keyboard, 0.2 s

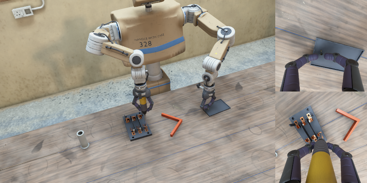R -69 871 972, 1 100 -1, 97 -1 -22, 26, tips 0 -22 146, 0 20 146. L 302 1006 1086, 0 100 1, 78 -1 63, 14, tips 0 15 130, 0 -15 131. Base. Camera 1025, -7 61 79, 99 12 0

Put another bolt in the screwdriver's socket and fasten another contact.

R> f4 x15 L> x1
